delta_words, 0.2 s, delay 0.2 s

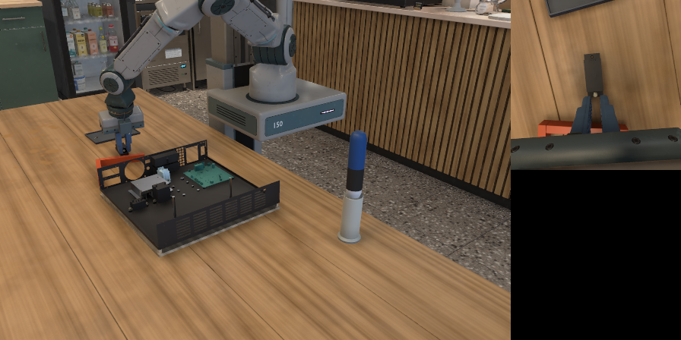R -375 515 1217, -10 97 24, 88 -2 47, 12. Base. Camera 1304, 0 43 90, 100 0 0

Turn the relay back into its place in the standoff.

R right 14 up 51 near 22 tipnear 1 ccw 18 open 5 B500500500
